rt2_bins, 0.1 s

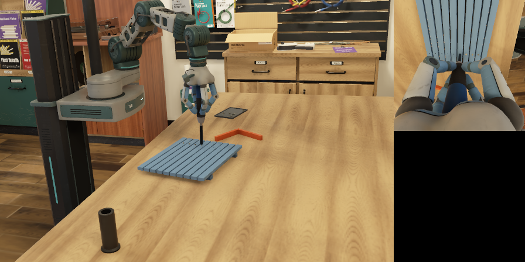R 499 -115 926, 0 -1 -100, -58 81 -1, 24, tips 0 -22 155, 20 0 155, 0 21 155, -21 0 155. Base. Camera 994 -1666 1400, -30 90 -32, 95 30 -5

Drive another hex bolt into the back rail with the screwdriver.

0 128 128 128 128 128 128 239 128 128 128 128 128 128 128 128 128 128 128 128 128 128 128
